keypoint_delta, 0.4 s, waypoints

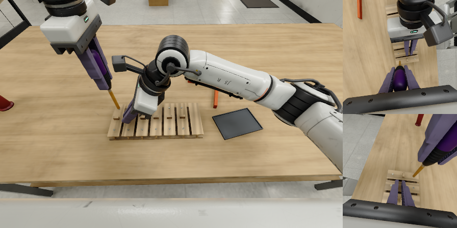R -142 372 249, -56 83 0, 0 0 100, 11. L -186 264 302, 0 100 0, 0 0 -100, 31. Base. Camera 429, 0 82 58, 100 0 0

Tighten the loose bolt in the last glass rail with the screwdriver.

R500501501501501503500502494 L500479465502499530502499468 B499500500
